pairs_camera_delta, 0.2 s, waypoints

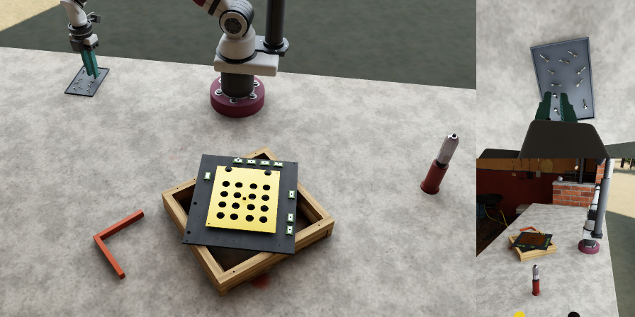R -475 -282 1538, 2 72 69, -90 -29 32, 14. Camera 966, 0 -68 -73

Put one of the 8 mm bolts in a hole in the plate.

position x=+1 y=+1 z=+0 rotation rx=+2.4 ry=+19.2 rz=+19.7
